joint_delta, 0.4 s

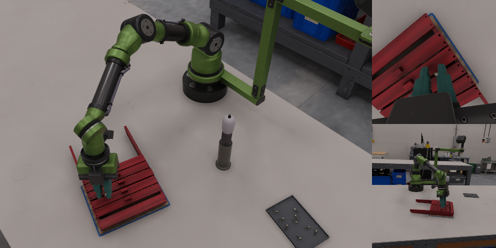R joints 2 57 37 62 -51 74 -39, 551 181 70, 9 11 -99, 76 -65 0, 14. Camera 744 731 910, -45 -51 -73, -75 67 0

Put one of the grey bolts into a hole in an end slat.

R512521533473483549228500
